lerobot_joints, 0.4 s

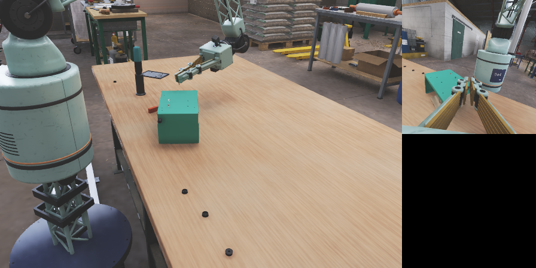R joints 32 62 99 -15 95 -6, 390 -326 173, -93 27 -24, 28 96 1, 6. Torso joints 155. Base. Camera -607 -960 538, 78 43 -46, 48 -88 0
{"j1.pos": 31.7, "j2.pos": 62.5, "j3.pos": 98.6, "j4.pos": -15.4, "j5.pos": 94.6, "j6.pos": -5.5, "grip.pos": 3, "t1.pos": 155.0, "forward.pos": 0.0, "left.pos": 0.0, "turn_left.pos": 0.0}

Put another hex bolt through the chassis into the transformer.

{"j1.pos": 41.2, "j2.pos": 67.1, "j3.pos": 95.9, "j4.pos": -19.8, "j5.pos": 103.7, "j6.pos": -5.3, "grip.pos": 4, "t1.pos": 155.0, "forward.pos": 0.0, "left.pos": -0.1, "turn_left.pos": 0.0}
